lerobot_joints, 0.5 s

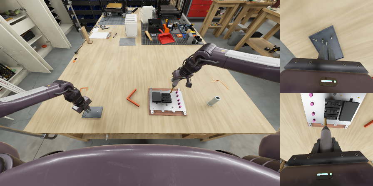R joints 102 52 -113 96 -58 -7 126, 591 -261 211, 36 5 -93, -13 99 0, 36. L joints 71 67 -101 89 -61 -7 -7, 431 398 40, 0 1 -100, 88 -48 0, 8. Torso joints 771. Base. Head 0 55. Camera 129 0 711, 57 0 -82, 0 -100 0
{"right_j1.pos": 102.0, "right_j2.pos": 51.7, "right_j3.pos": -113.0, "right_j4.pos": 95.6, "right_j5.pos": -58.4, "right_j6.pos": -7.0, "right_j7.pos": 125.5, "right_grip.pos": 33, "left_j1.pos": 71.0, "left_j2.pos": 66.9, "left_j3.pos": -101.0, "left_j4.pos": 89.5, "left_j5.pos": -61.3, "left_j6.pos": -7.5, "left_j7.pos": -6.9, "left_grip.pos": 8, "t1.pos": 770.8, "forward.pos": 0.0, "left.pos": 0.0, "turn_left.pos": 0.0, "pan.pos": -0.1, "tilt.pos": 54.9}

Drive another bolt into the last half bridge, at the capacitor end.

{"right_j1.pos": 101.1, "right_j2.pos": 51.5, "right_j3.pos": -113.1, "right_j4.pos": 95.1, "right_j5.pos": -57.5, "right_j6.pos": -7.4, "right_j7.pos": 125.2, "right_grip.pos": 0, "left_j1.pos": 70.3, "left_j2.pos": 66.5, "left_j3.pos": -101.2, "left_j4.pos": 89.2, "left_j5.pos": -60.5, "left_j6.pos": -7.7, "left_j7.pos": -6.6, "left_grip.pos": 8, "t1.pos": 770.8, "forward.pos": 0.0, "left.pos": 0.1, "turn_left.pos": 0.0, "pan.pos": -0.1, "tilt.pos": 54.9}
